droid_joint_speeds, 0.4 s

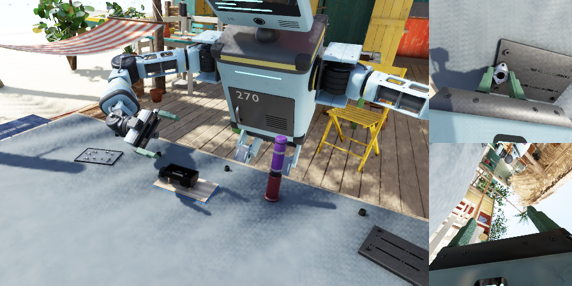R joints 111 53 -101 96 25 42 95, 557 -115 212, 18 98 12, -75 6 66, 110. L joints 107 77 -90 77 90 -76 -16, 473 603 23, 0 0 -100, -27 -96 0, 31. Torso joints 359. Base. Camera 1109 324 566, -78 -40 -47, -47 88 4

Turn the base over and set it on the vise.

[0.21, -0.16, -0.29, -0.11, -0.19, 0.20, 0.27, 0.00, -0.01, 0.00, 0.00, -0.01, 0.00, 0.01, 0.00, 1.00, 0.003, 0.000, 0.000, 0.000]
